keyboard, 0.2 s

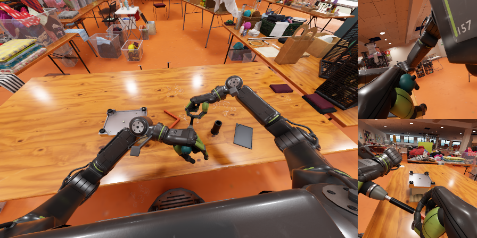R 60 428 339, -35 79 -50, -93 -24 28, 0, tips 18 41 106, 19 54 108, 7 46 63, -10 43 56, -21 41 51. L 66 400 143, 58 71 -40, -79 62 -4, 21, tips 14 -22 124, 15 -71 125, 6 -44 74, -10 -37 71, -21 -33 68. Base. Head -8 52. Camera 608, 0 79 62, 100 0 0

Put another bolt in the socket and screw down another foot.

R> a1 r2 i1 e3 j7 L> x1 thumb 1 1 0
